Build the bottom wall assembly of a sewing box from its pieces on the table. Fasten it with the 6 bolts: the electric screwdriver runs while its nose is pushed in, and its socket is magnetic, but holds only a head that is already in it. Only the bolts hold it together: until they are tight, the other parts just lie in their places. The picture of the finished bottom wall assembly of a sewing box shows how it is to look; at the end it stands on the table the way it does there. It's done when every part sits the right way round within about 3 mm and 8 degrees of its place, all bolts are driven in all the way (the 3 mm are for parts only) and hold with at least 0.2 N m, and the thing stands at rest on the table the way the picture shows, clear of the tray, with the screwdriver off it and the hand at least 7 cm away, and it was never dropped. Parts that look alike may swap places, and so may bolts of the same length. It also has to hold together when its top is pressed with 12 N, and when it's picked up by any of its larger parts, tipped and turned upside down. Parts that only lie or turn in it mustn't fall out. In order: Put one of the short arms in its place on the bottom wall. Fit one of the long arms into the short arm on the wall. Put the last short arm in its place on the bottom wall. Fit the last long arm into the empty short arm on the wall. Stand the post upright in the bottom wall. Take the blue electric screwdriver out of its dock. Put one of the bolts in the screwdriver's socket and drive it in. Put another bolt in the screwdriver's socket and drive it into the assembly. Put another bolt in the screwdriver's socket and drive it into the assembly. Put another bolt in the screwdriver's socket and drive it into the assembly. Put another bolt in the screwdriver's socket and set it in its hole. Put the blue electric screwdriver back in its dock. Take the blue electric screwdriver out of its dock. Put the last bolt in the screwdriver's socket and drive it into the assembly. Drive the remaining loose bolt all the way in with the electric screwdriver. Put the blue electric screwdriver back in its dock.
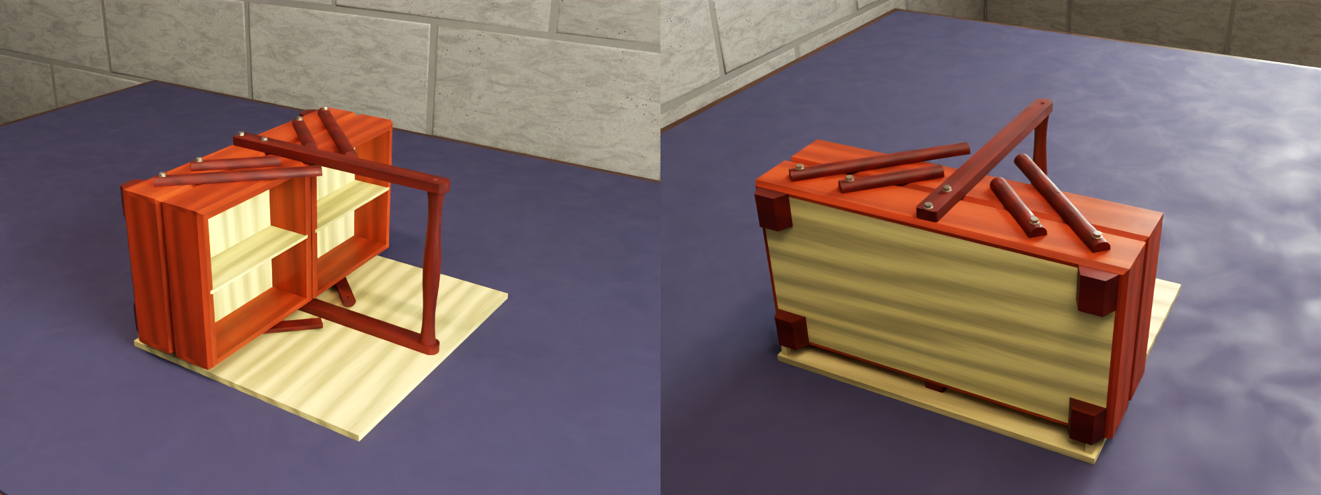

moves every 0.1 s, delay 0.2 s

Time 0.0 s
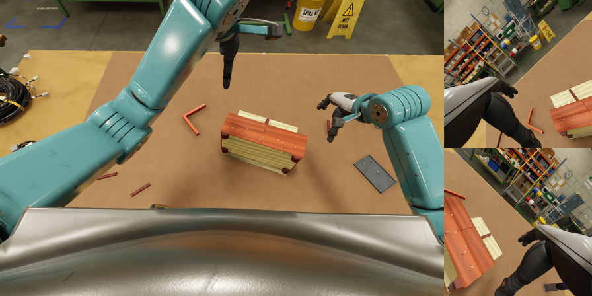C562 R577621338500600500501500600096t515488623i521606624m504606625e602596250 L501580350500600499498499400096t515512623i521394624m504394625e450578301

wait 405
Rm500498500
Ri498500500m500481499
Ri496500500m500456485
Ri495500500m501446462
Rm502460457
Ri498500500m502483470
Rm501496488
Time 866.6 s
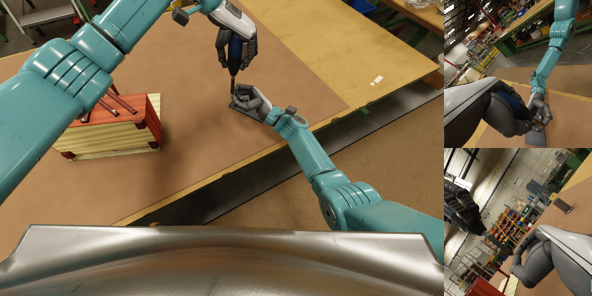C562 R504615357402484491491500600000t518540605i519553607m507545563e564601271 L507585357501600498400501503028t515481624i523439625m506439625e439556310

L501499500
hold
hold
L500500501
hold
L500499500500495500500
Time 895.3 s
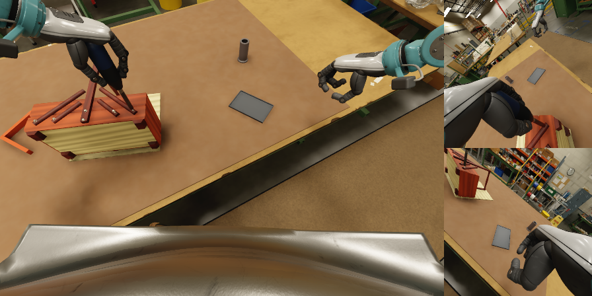C562 R568597342489599492443500582005t518533606i518562608m506543574e622564265 L440576337503600498426501433028t515482624i523439625m506439625e380564275

Lm500507497
L500501500
L500501500i500506498
L500501500
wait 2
L500500499
hold
L500500500
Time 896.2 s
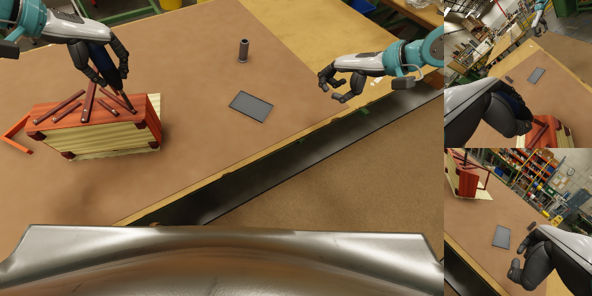C562 R568597342489599492443500582005t518533606i518562608m506543574e622564265 L440576337503600498426500433028t515482624i523439625m507439625e380564275

hold
hold
hold
hold
Le497496498
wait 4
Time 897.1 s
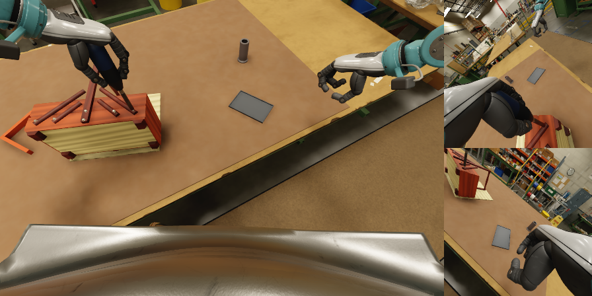C562 R568597342489599492443500582005t518533606i518562608m506543574e622564265 L440576337503600498426500433028t515482624i523439625m507439625e380563275

hold
hold
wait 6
L500501500t501477495i498510497m499511495
L500504500t502474494i498511496m499513494
L500507500t502471492i498515495m499516493
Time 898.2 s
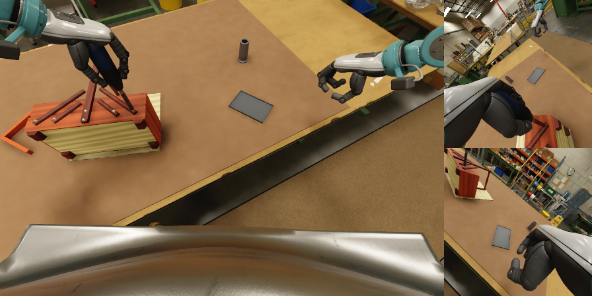C562 R568597342489599492443500582005t518533606i518562608m506543574e622564265 L440576337503600498426500433028t515481624i523439625m507439625e380563275

L500509500
L500509500
L500509500
L499511500t502471492i497513496m499514494
L499512500
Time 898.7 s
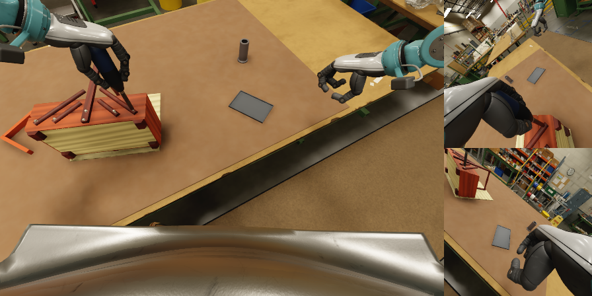C562 R568597342489599492443500582005t518533606i518562608m506543574e622564266 L440577337503600498426501433025t515481624i524441625m507440625e380564275

Li498513495
L500512500
L500513500
hold
L499513500499501499500
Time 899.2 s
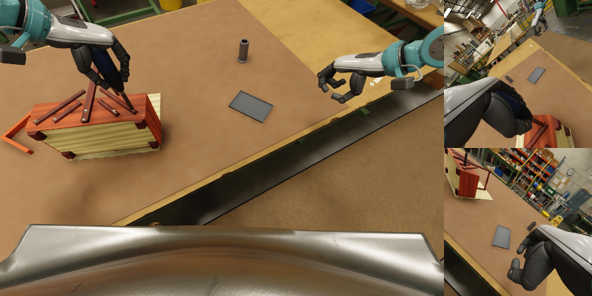C562 R568597342489599492443500582005t518533606i518562608m506543574e622564266 L440578337503600499426501433025t516481624i524442625m507441625e379564275

hold
Lt502470492
hold
L500513500
hold
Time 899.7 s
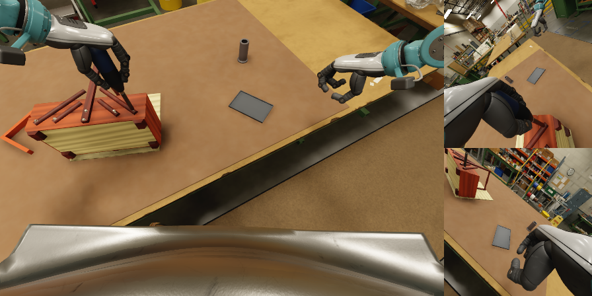C562 R568597342489599492443500582005t518533606i518562608m506543574e622564266 L440578337503600499426502433025t516481624i524442625m507441625e379564274

hold
L500513500499501500500
hold
hold
L499513500
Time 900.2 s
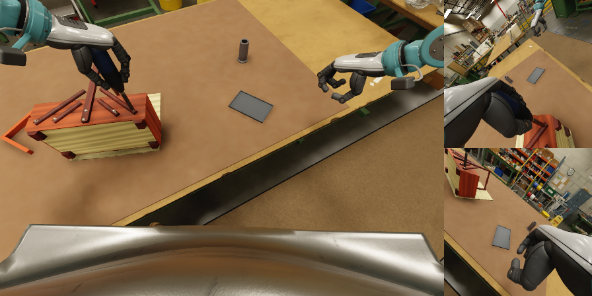C562 R568597342489599492443500582005t518533606i518562608m506543574e622564266 L440578337503600499425501433025t516481624i524442625m507441625e379564274

hold
L500513500
L500513500
hold
L499513500
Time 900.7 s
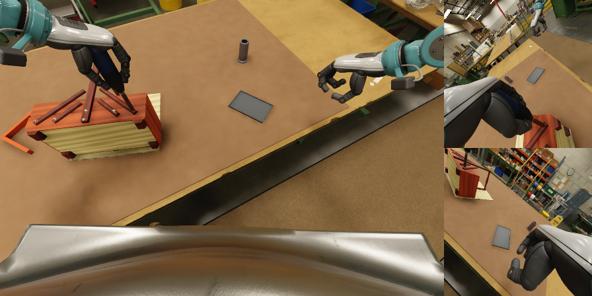C562 R568597342489599492443500582005t518533606i518562608m506543574e622564266 L440578337503600499425501433025t516481624i524442625m507441625e379564274

hold
L500514500499501500500
hold
hold
L499513500
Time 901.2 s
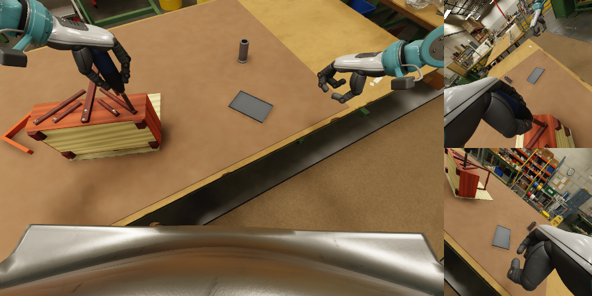C562 R568597342489599492443500582005t518533606i518562608m506543574e622564266 L440579337503600499425501434024t516481624i524442625m507441625e379564274

hold
hold
L500513500
hold
L500514500
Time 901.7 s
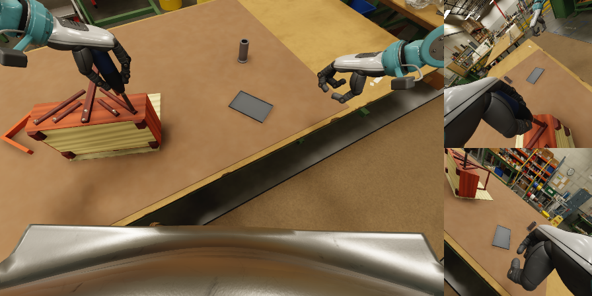C562 R568597342489599492443500582005t518533606i518562608m506543574e622564266 L440579337503600499425501434024t516481624i524442625m507441625e379565274

hold
L499513500499501500500
hold
hold
L500514500
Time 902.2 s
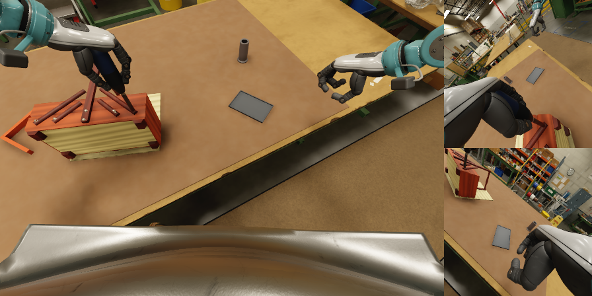C562 R568597342489599492443500582005t518533606i518562608m506543574e622564266 L440579337503600499425501434024t516481624i524442625m507441625e379565274

hold
hold
hold
hold
L499500501500500500500
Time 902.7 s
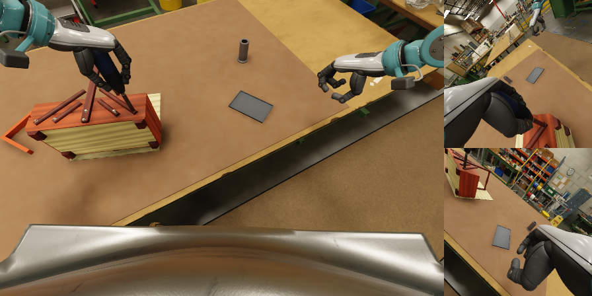C562 R568597342489599492443500582005t518533606i518562608m506543574e622564266 L440579338503600499425501434024t519481624i524442625m506442624e380565274

hold
hold
hold
hold
L501503500
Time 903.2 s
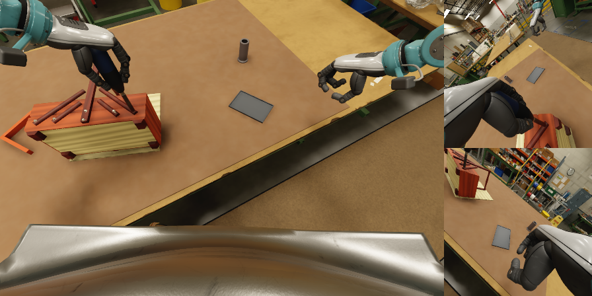C562 R568597342489599492443500582005t518533606i518562608m506543574e622564266 L439579338502600499425501434024t520481624i524442625m506442625e380564274

Lt498471492
Lt496471492
Li497512495m499512494
L500501501t498475494i497510496m499510495
L500497501t498477495i498509497
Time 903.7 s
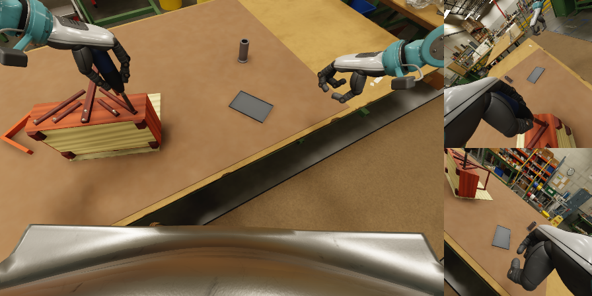C562 R568597342489599492443500582005t518533606i518562608m506543574e622564266 L440579337502600499425501434024t518481624i524442625m506442625e380564274

L500495500t497479495i498509497m500509496
L501495500t497480496i499508497m500509496
L501492500m500508496
L501490500t498481496
L500490500
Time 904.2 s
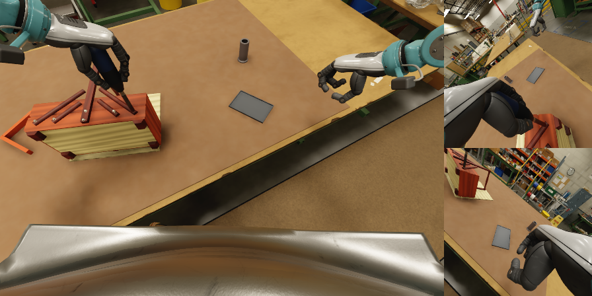C562 R568597342489599492443500582005t518533606i518562608m506543574e622564265 L440577337502600499425501434025t517481624i524441625m506441626e380564274

L500488500i498507497
L500487500
L500487500t498482497
L500489500
L500493500
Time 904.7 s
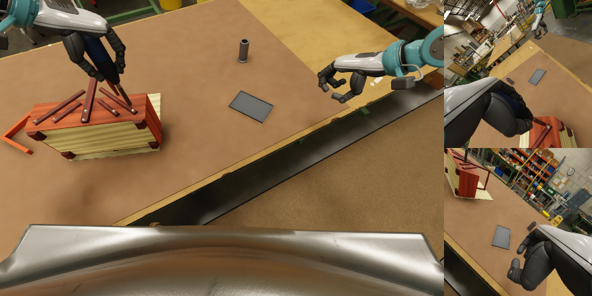C562 R568597342489599492443500582005t518533606i518562608m506543574e622564265 L440571337503600499425501434025t517481624i524441625m506441625e380561277

L500496500
hold
hold
hold
hold
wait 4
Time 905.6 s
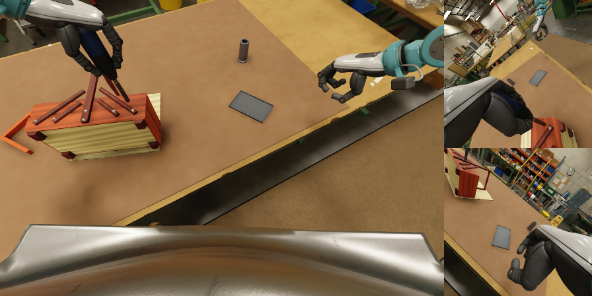C562 R568597342489599492443500582005t518533606i518562608m506543574e622564265 L440569337503600499425501434025t517481625i524441625m506441626e381561278

Li499507498
hold
hold
Lt498483496
hold
hold
hold
hold
hold
hold
hold
hold
hold
hold
hold
hold
hold
Lm499510495
hold
hold
hold
hold
hold
hold
hold
hold
Lt499483497
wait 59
Li498508498
hold
hold
hold
hold
hold
hold
hold
hold
hold
hold
hold
hold
hold
hold
hold
hold
hold
hold
hold
hold
hold
hold
hold
hold
hold
hold
hold
hold
hold
hold
Li498508497
hold
hold
hold
Lt498482496
hold
hold
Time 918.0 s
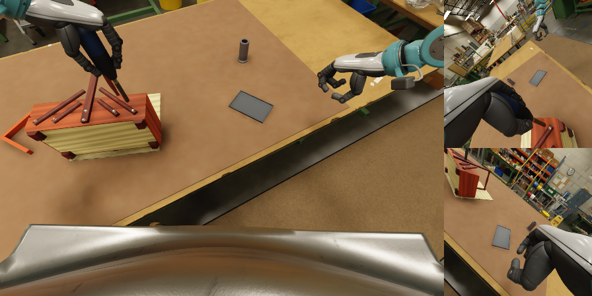C562 R568597342489599492443500582005t518533606i518562608m506543574e622564265 L440569337503600499425501434025t517481624i523441625m506441625e381561278

hold
Li499507497
hold
hold
hold
hold
Lt499483497
hold
hold
hold
hold
hold
hold
hold
hold
hold
hold
hold
hold
Lm500510495
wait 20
Lt500483497
hold
hold
hold
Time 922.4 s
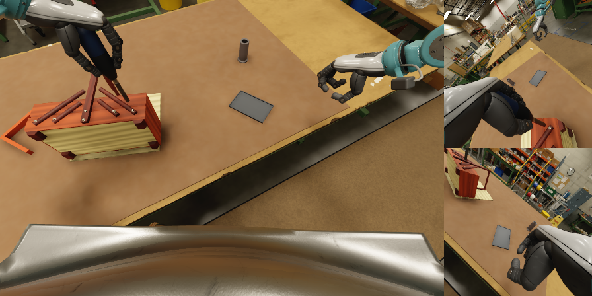C562 R568597342489599492443500582005t518533606i518562608m506543574e622564265 L440569337503600499425501434025t517481624i523441625m506441625e381561278

hold
hold
hold
hold
hold
hold
hold
hold
hold
hold
Lt499483497
hold
hold
hold
hold
hold
Li499507498
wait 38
Lm500511494
hold
hold
hold
hold
hold
hold
hold
hold
hold
hold
hold
hold
hold
hold
hold
hold
hold
hold
hold
hold
hold
hold
hold
hold
hold
Lt500482497
hold
hold
hold
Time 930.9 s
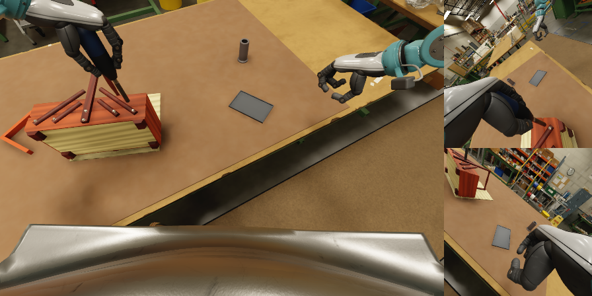C562 R568597342489599492443500582005t518533606i518562608m506543574e622564265 L440569337503600499425501434025t517481625i524441625m507441625e381561278

hold
hold
hold
hold
hold
hold
hold
hold
hold
hold
hold
hold
hold
hold
hold
hold
hold
hold
hold
hold
Lt499483496
hold
Li499506498
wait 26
L494499499
L487500498501500501500
L481503496501500502500
L478506496501500502500
L480508497501500501500
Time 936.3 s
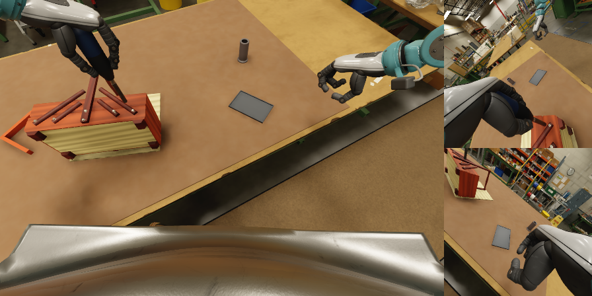C562 R568597342489599492443500582005t518533606i518562608m506543574e622564265 L437569337502600500425501434025t517481624i524441625m507441625e379560276

L485509498
L492506498
L497502499
hold
hold
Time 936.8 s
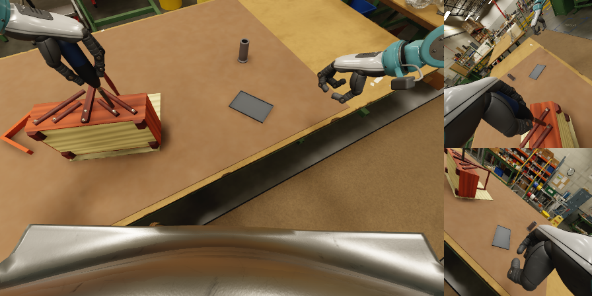C562 R568597342489599492443500582005t518533606i518562608m506543574e622564265 L429573336501600501425501434025t517481624i524441625m507441625e375559268

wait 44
Lt500483497
hold
hold
hold
hold
hold
hold
hold
Lt499483497
hold
hold
hold
hold
hold
hold
hold
hold
hold
hold
hold
hold
L500500499
L499501498501500500500
L499502497
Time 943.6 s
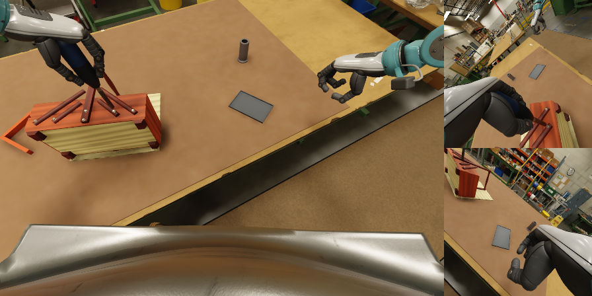C562 R568597342489599492443500582005t518533606i518562608m506543574e622564265 L428574336501600501425501434025t518481624i524441625m507441625e374559268

L499503497
L499503498
hold
L500500500
L500500500
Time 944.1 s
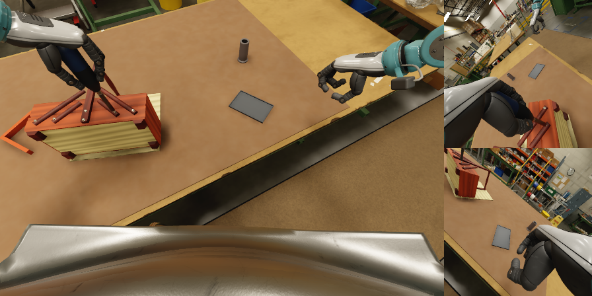C562 R568597342489599492443500582005t518533606i518562608m506543574e622564265 L428575335501600502425502434025t518481624i524441625m507441625e373560266

L500501500
L500501500
L500501500
L500501500
hold
L500501500
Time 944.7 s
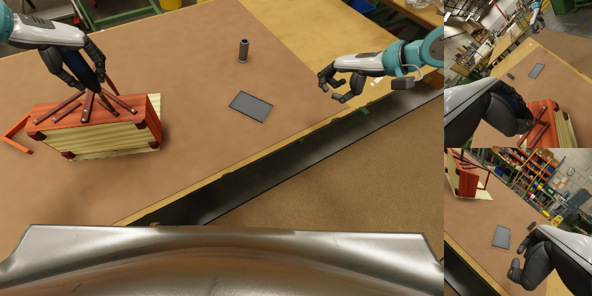C562 R568597342489599492443500582005t518533606i518562608m506543574e622564265 L428576335501600502425502434025t518481624i524441625m507441625e373560266

L500499500
hold
hold
hold
hold
hold
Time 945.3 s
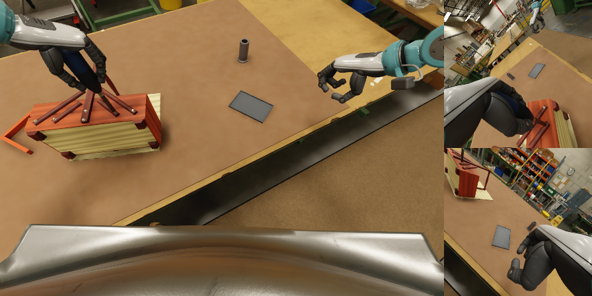C562 R568597342489599492443500582005t518533606i518562608m506543574e622564265 L428577335501600502425502434025t518481624i524441625m507441625e373560266

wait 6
L500500500
hold
L499500500500500501500
L499501499
hold
L500500499t498483497i499506498
hold
L501500500
hold
hold
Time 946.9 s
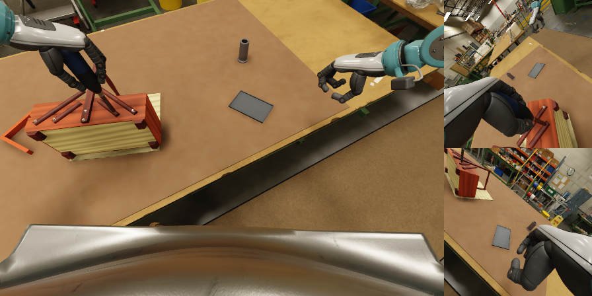C562 R568597342489599492443500582005t518533606i518562608m506543574e622564265 L428577335500600502425501434025t517481624i524441625m507441625e373560265

Lt499483497
L499499500
hold
hold
L500500500
hold
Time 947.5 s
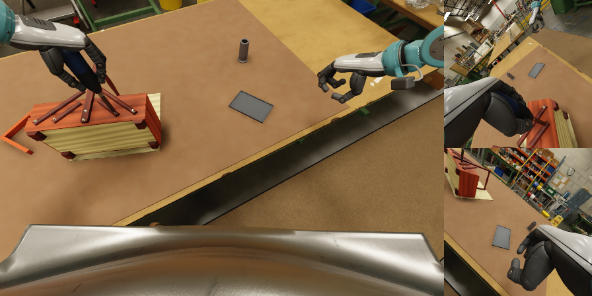C562 R568597342489599492443500582005t518533606i518562608m506543574e622564265 L428577335500600502425501434025t517481624i524441625m507441625e373560266

L500500500500498500500
L500500500500491500500
L499500500500485500500
L499499500500482500500
L499500500500482500500
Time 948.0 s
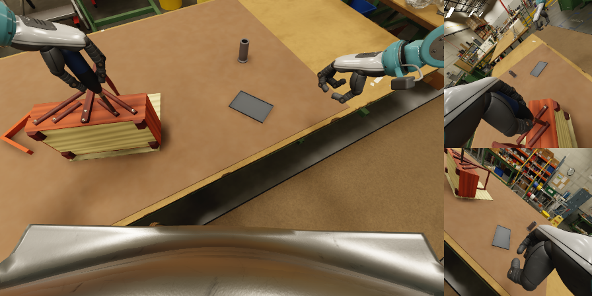C562 R568597342489599492443500582005t518533606i518562608m506543574e622564265 L428577335500600502433501426025t517481624i524441625m507441625e373559265

L499500501500482500500
L499500500500483500500
L499500500500483501500
L499500500500483501500
L499499500500482500500
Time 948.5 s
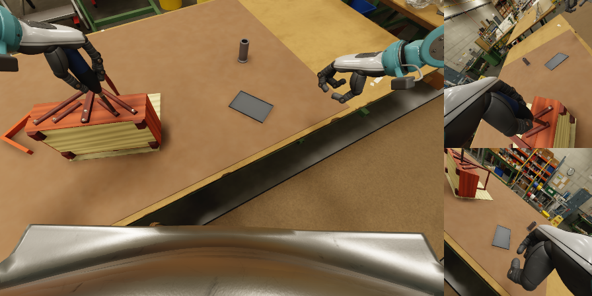C562 R568597342489599492443500582005t518533606i518562608m506543574e622564265 L427577335499600502457501410025t517481624i524441625m507441625e372559264

L499500500500482500500
L499500500500482500500
L499500500499483500500
L499500500499483501500
L499499500500483501500
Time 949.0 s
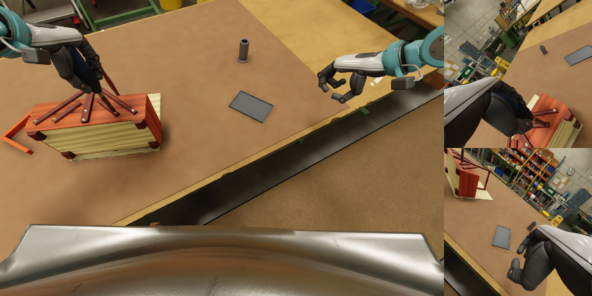C562 R568597342489599492443500582005t518533606i518562608m506543574e622564265 L427577335499600501489501401025t517481624i525441625m507441625e374560267

L499500500500482500500
L499500500500485500500
L500500500500492501500t500483497
hold
L500499500
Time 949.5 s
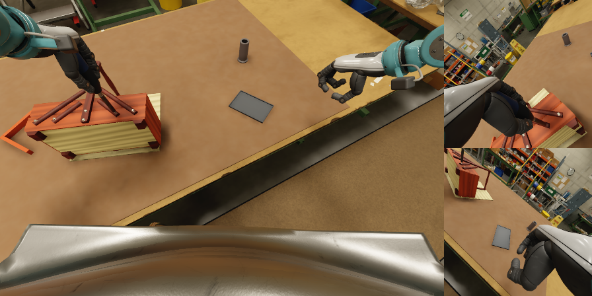C562 R568597342489599492443500582005t518533606i518562608m506543574e622564265 L426577335498600500518501402025t517481624i525441625m507441625e378563273

hold
hold
hold
hold
hold
Lt499483497
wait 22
Lm498511495
hold
hold
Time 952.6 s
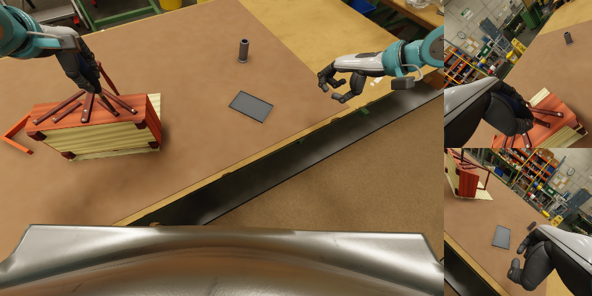C562 R568597342489599492443500582005t518533606i518562608m506543574e622564265 L426577335498600500518501402025t518481625i525441625m507441625e379563273

Lm500510495
hold
hold
Lt498483497
hold
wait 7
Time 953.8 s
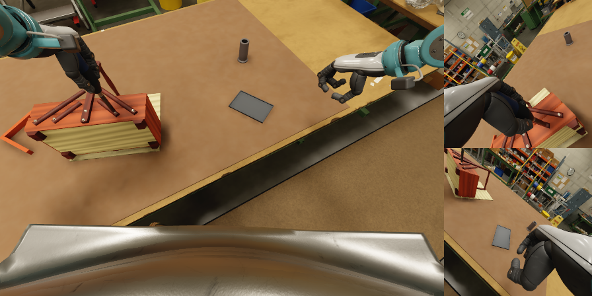C562 R568597342489599492443500582005t518533606i518562608m506543574e622564265 L426577335498600500518501402025t517481625i524441625m506441625e379563273

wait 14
Lt498483497
hold
hold
hold
hold
hold
hold
hold
Lt497483497
hold
hold
Lm500509495
hold
hold
hold
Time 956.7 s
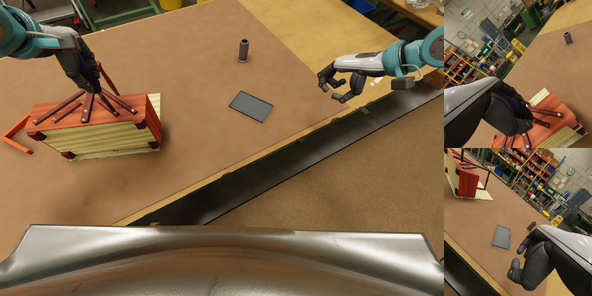C562 R568597342489599492443500582005t518533606i518562608m506543574e622564265 L426577335498600500518501402025t517481625i524441625m506441625e379563273

hold
hold
hold
hold
hold
hold
hold
Lt498483496
hold
hold
Li498507498
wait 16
Li499507497
hold
hold
hold
hold
hold
hold
hold
hold
hold
hold
hold
Lt499481496i498508497m500511495
L500502500t500473493i498512496m499514493
L500505500t500472492
L500508500
L499509500t500472492m500514493
